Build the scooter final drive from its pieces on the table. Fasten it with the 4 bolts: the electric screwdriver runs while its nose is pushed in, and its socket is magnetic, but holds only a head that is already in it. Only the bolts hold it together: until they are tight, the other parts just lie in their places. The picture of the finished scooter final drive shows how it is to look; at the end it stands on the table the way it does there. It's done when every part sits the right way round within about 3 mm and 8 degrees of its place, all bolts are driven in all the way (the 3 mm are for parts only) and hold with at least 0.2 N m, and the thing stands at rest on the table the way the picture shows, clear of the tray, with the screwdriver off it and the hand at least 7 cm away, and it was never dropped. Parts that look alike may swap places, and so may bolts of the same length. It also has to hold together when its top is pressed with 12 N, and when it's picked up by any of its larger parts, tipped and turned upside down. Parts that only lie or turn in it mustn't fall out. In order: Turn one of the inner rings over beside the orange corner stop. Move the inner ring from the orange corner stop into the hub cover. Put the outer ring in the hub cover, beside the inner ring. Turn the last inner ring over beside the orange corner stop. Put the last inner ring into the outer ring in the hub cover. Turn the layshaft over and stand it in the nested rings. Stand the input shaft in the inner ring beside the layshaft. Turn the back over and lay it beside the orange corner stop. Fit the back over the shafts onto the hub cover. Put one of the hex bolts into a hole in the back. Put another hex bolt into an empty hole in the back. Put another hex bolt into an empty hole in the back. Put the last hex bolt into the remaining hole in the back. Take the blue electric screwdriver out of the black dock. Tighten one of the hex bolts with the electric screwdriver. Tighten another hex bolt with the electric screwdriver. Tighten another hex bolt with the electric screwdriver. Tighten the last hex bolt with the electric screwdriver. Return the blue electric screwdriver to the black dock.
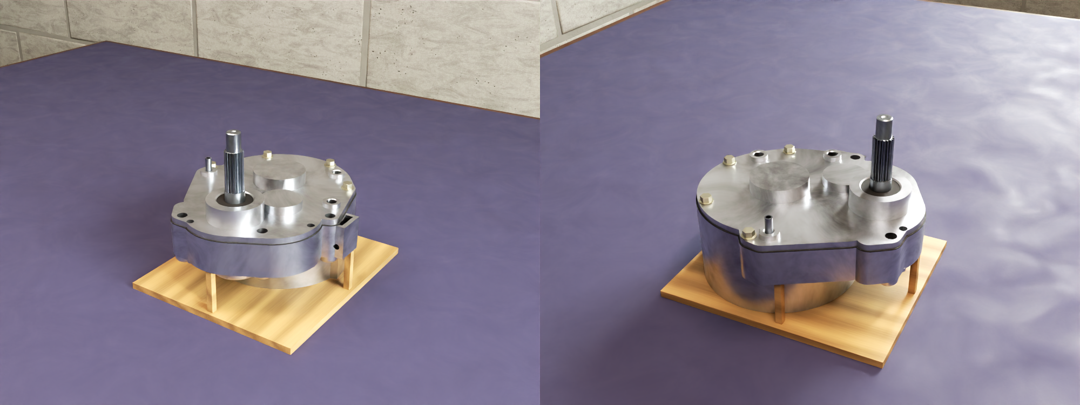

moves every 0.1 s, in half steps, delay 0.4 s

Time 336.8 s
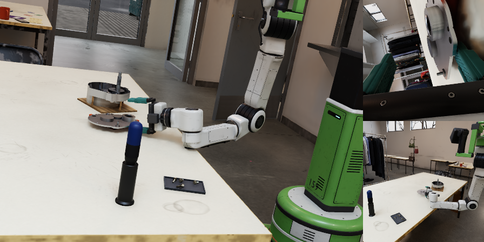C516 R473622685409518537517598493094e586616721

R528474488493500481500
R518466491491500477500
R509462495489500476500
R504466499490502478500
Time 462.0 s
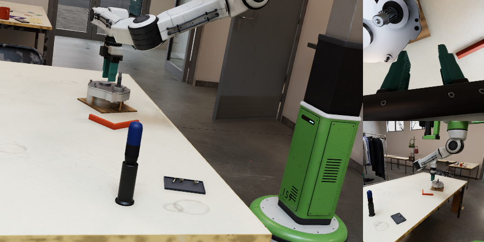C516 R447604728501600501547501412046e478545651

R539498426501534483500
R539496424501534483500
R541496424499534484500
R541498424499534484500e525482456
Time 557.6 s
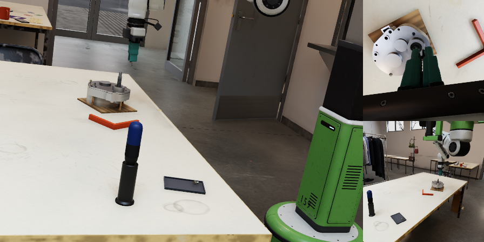C516 R464585745502600500541500409008e485472681

R470552563497526526500e503578547
R474556555496524524500e504582536
R478556546498520521500e505586526
R485546534501516516500
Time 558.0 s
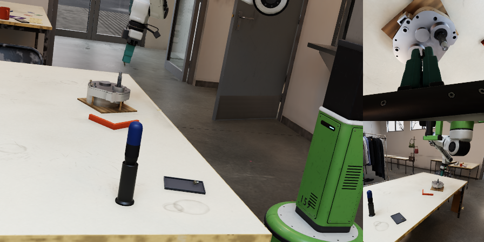C516 R457590759482598496521500402008e483486690

R489536520501510510500
R493514510
hold
R500500500500502500500
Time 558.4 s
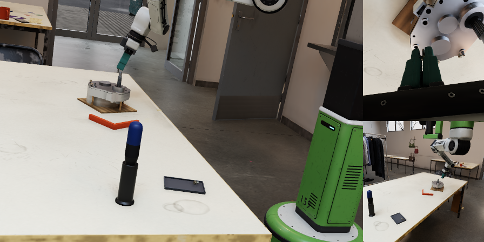C516 R451603771464593498504499400008e485505700

hold
R499500498
hold
hold
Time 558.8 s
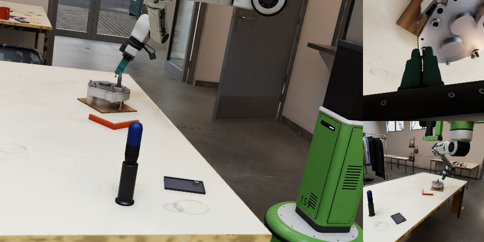C516 R450606774461592499501500400008e485507701

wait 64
R501500502
R501504502
R501506502
R500508500
R500510500
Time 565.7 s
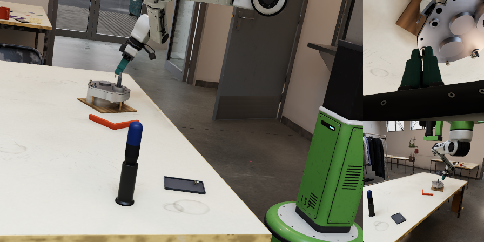C516 R450606773461592500500500400008e485507701

R500512500e501518498
R500512500
R500510500501500502500e500524492
R500512500
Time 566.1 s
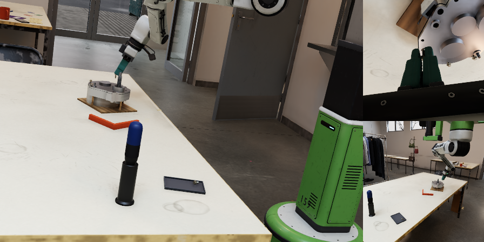C516 R450607774461592500500499400008e485508701

R500510500e498522494
R501508502
R502508501
R500504500
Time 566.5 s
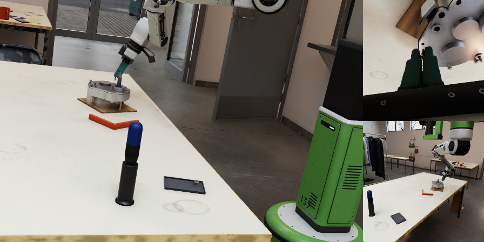C516 R450610774461592500500500400008e485513700

R500506500
R500506500
R500504500
R500504500
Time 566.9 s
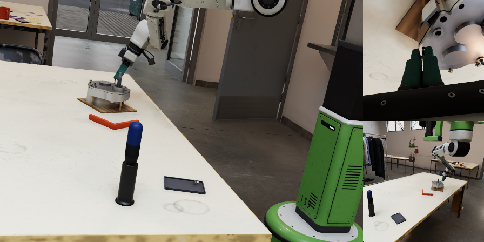C516 R450612774461592500500500400008e485515700

R500504500
R500506500
R500506500
R502504499
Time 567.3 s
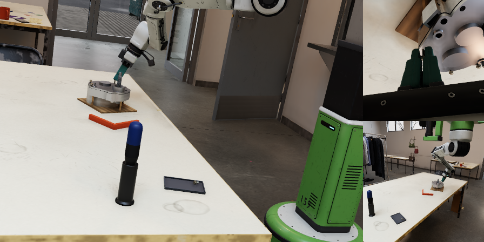C516 R450613774461592500500500400008e486516700

R502504499
hold
R500502500
hold
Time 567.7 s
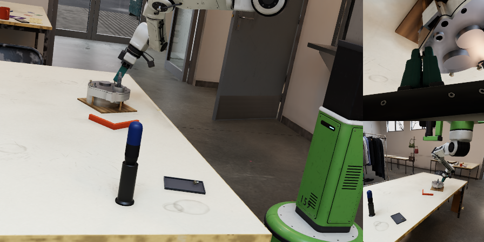C516 R450614774461592500500500400008e486517701

hold
hold
hold
R500500500500500500506
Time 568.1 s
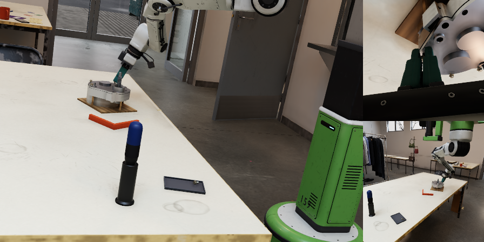C516 R450615774461592500500500400008e486517701

hold
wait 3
R500496500
R500492500
R502484501
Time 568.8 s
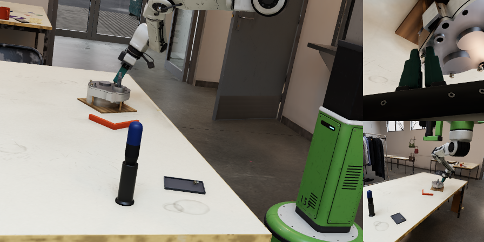C516 R450615774461592500500500400014e486517701

R504476501500500500526
R504470501
R504466499
R506470498
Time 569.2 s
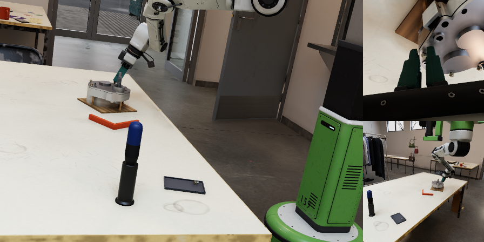C516 R450614774461592500500500400014e486517701

R506474500
R504484501
hold
hold
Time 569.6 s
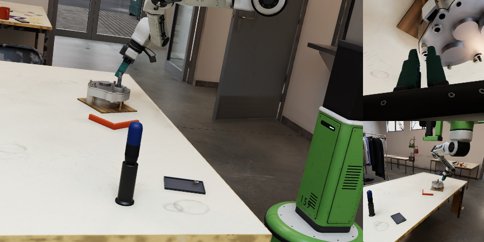C516 R451607774461592500500500400024e485512699

hold
hold
hold
hold
hold
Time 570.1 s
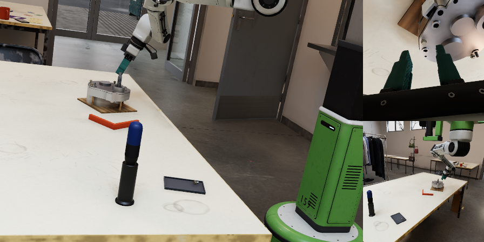C516 R451605774461592500500500400040e484510699

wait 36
R500496500
R500484500
R499470498
R499454498
R502450499
R501456502
R500470500
hold
